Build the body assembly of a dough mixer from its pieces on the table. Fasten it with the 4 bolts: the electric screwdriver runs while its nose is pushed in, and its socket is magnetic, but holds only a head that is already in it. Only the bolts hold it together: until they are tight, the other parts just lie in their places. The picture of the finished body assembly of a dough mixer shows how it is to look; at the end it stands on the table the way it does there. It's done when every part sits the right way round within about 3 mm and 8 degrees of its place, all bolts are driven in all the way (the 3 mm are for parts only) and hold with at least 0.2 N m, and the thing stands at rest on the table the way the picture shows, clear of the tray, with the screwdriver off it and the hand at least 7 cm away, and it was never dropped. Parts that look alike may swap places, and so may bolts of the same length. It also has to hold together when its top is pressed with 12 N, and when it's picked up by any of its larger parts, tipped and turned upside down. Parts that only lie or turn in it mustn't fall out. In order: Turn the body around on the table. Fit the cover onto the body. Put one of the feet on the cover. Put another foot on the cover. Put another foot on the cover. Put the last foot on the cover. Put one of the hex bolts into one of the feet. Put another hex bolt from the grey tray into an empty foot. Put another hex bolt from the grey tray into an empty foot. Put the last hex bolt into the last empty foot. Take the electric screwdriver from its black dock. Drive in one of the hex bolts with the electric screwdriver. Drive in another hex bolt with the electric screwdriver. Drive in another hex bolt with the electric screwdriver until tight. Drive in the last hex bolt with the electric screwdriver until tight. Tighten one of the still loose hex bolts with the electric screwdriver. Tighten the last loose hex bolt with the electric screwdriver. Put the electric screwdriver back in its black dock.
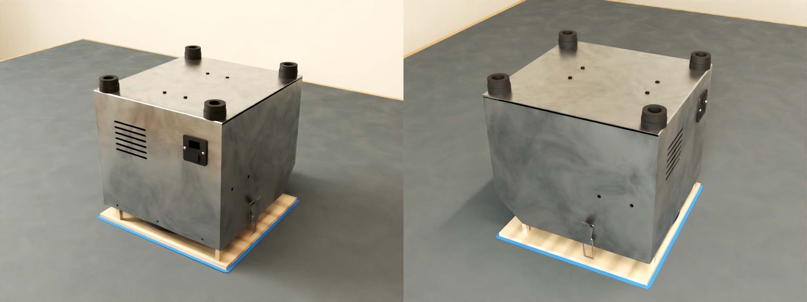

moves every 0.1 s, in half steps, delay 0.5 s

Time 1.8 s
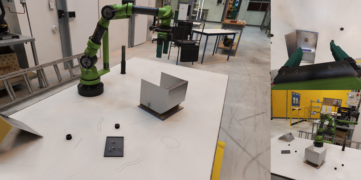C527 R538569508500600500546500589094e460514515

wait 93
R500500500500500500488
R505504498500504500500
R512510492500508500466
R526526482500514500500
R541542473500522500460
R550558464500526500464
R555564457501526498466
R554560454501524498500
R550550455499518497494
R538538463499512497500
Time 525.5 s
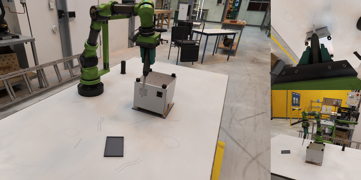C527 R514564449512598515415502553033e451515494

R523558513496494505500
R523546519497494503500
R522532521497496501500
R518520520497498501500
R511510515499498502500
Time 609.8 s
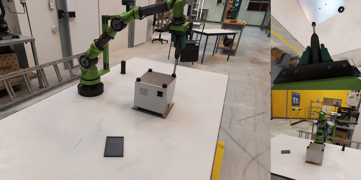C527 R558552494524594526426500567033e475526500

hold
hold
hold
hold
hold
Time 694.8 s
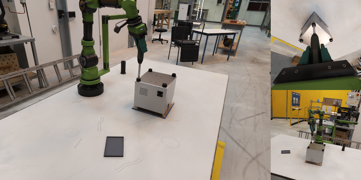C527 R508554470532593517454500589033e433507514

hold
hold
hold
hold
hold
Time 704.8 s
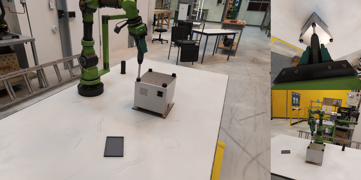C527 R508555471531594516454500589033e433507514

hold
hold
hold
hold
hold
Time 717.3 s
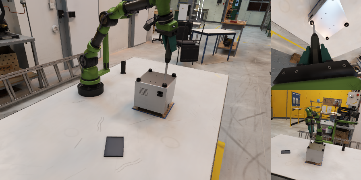C527 R540550461531593518450500586033e462520493

R500506496
hold
hold
R500498500
hold
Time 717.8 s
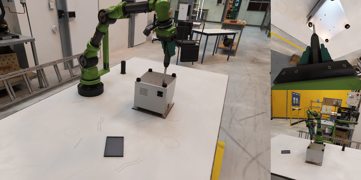C527 R540555462530594518450500586033e461519495

hold
hold
hold
R501498498
R501498496
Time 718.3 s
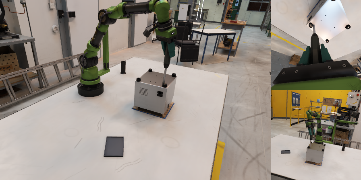C527 R540555461530594518450500586033e461519495

R501498496
R500498496
R500500496
R500500496
R501498496
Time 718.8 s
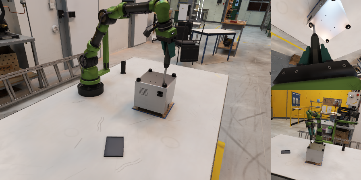C527 R540555461530594518450500586033e461519495

hold
R500496500
R499490502
R499482504
R499476502
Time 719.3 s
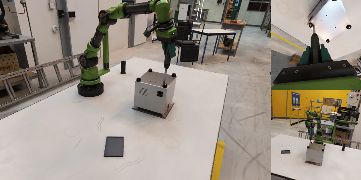C527 R540555460530594518450500586033e462519494

R500472496
R501472485
R503476480
R504480478
R503484482
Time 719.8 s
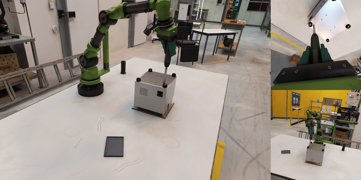C527 R540552460530594518450500586033e462520493

hold
hold
hold
hold
hold
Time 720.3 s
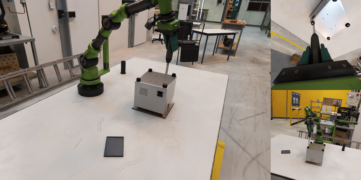C527 R541546455530594518450500586033e468526487

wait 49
R500500500
R500508500
R500516500
R501522498
R501524498
R500518500
R498510499
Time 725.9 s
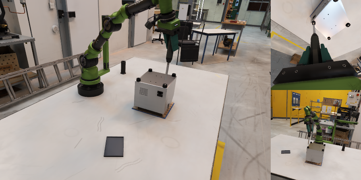C527 R541546455530594518450500586033e467526487

hold
R500502500
R500502500
hold
R498502499
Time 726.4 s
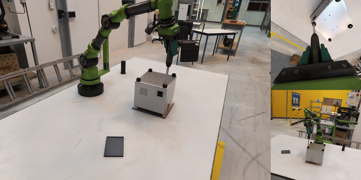C527 R541552455530594518450500586033e466523490

R500504500
R500504500
hold
hold
hold
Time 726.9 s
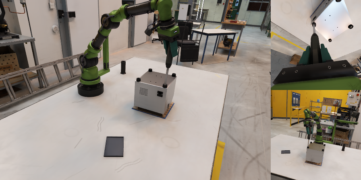C527 R541553455530594518450500586033e465523490

hold
hold
hold
hold
hold
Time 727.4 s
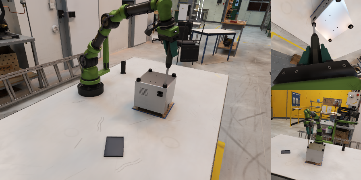C527 R541553455530594518450500586033e465523490

hold
hold
hold
hold
hold
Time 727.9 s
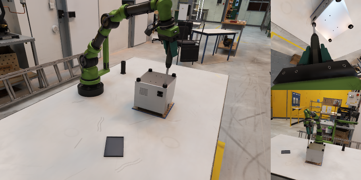C527 R541553455530594518450500586033e465523490

hold
hold
hold
hold
hold
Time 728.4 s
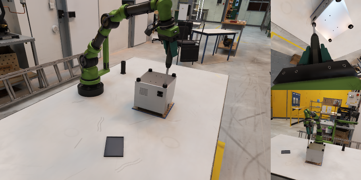C527 R541553455530594518450500586033e465523490

hold
hold
hold
hold
hold
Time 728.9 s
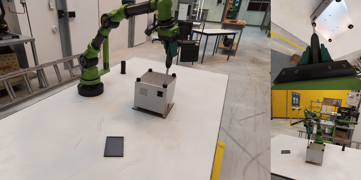C527 R541553455530594518450500586033e465523490

hold
hold
hold
hold
hold
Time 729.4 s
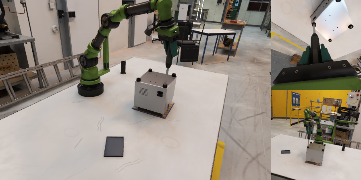C527 R541553455530594518450500586033e465523490

hold
hold
hold
hold
hold
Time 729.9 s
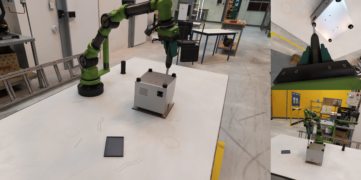C527 R541553455530594518450500586033e465523490

hold
hold
hold
hold
hold
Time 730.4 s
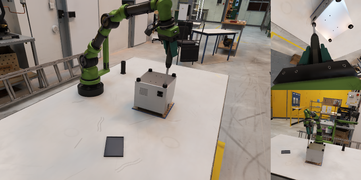C527 R541553455530594518450500586033e465523490

hold
hold
hold
hold
hold
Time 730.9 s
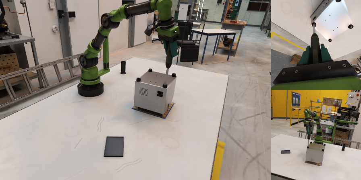C527 R541553455530594518450500586033e465523490

hold
hold
hold
hold
hold
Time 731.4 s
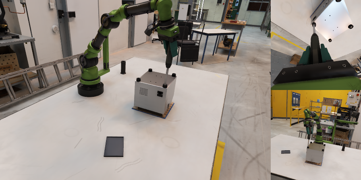C527 R541553455530594518450500586033e465523490

hold
hold
hold
R500502500
R500500500
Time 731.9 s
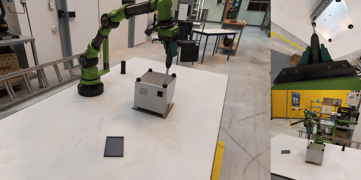C527 R541553455530594518450500586033e465523490

R500498500
R499498502
hold
hold
R500498500
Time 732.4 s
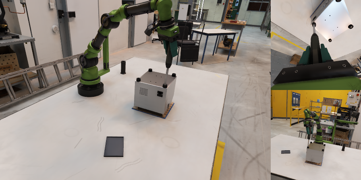C527 R541553455530594518450500586033e465523490

R500500500
hold
R500500500
R498500499
R498502499
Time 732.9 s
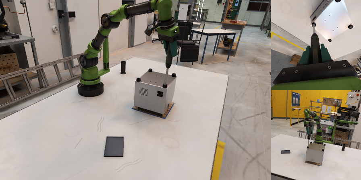C527 R541553455530594518450500586033e465523490

hold
hold
hold
hold
hold
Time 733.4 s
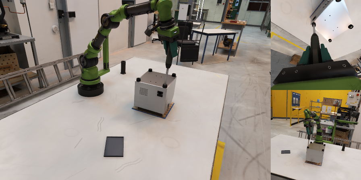C527 R541553455530594518450500586033e465523490

hold
hold
hold
hold
hold
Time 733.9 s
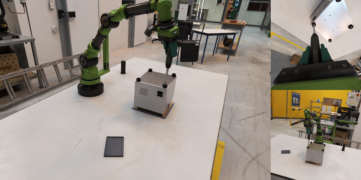C527 R541553455531593518450500586033e465523490

hold
hold
hold
hold
hold
